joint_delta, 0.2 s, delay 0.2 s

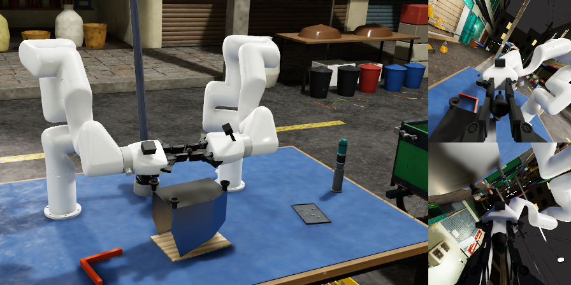R joints 9 -8 -1 145 96 84 -107, 410 -42 313, 0 100 -1, -87 0 50, 24. L joints 35 -8 -21 144 98 78 -108, 409 16 312, 0 -100 0, -87 0 50, 29. Camera 1766 -600 882, -84 42 -34, 43 90 5

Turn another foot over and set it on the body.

R498500498500497502500512 L498497498503496502500471
